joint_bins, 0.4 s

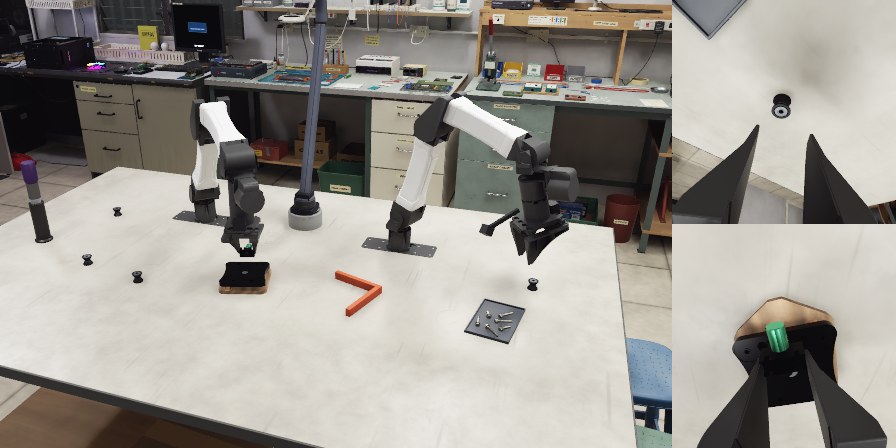R joints 44 32 74 71 92 26, 326 -24 70, 5 1 -100, -30 95 -1, 37. L joints -68 16 92 63 103 53, 189 633 92, -15 23 -96, -85 -53 1, 44. Camera 1578 656 777, -86 -30 -41, -33 94 -1

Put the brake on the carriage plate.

128 128 136 120 128 128 110 128 128 128 128 128 128 150
